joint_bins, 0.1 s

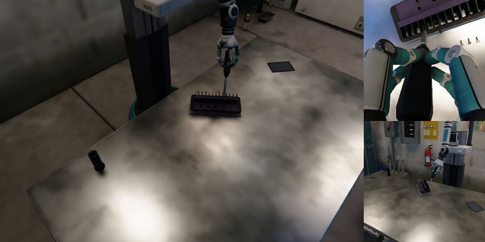R joints -8 36 122 -72 20 -69, 558 -14 208, 29 -29 -91, -76 52 -40, 26, tips 0 -22 143, 15 -5 143, 5 17 142, -19 15 144, -25 -11 145. Torso joints 832. Base. Camera 1103 -917 973, -45 47 -76, 73 69 -1

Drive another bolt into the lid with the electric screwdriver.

130 130 126 129 128 126 17 128 128 128 128 128 128 128 128 128 128 128 128 128 128 128 128 128 128 128
